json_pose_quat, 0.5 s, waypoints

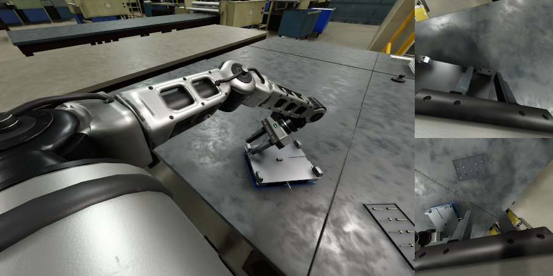R 429 -223 292, 0 0 -100, -67 -75 0, 44. L 467 187 57, -53 46 -71, 66 76 0, 44. Base. Head 44 45. Camera 98 57 456, 50 49 -71, 70 -72 0
{"right": {"position": [0.429, -0.223, 0.292], "rotation": [0.001, -0.935, 0.356, 0.000], "gripper": 0.044}, "left": {"position": [0.467, 0.187, 0.057], "rotation": [0.355, -0.323, -0.867, -0.134], "gripper": 0.044}, "base": [0.000, 0.000, 0.000], "head": [0.772, 0.790]}

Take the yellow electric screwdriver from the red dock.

{"left": {"position": [0.472, 0.175, 0.119], "rotation": [0.308, -0.323, -0.888, -0.114]}}
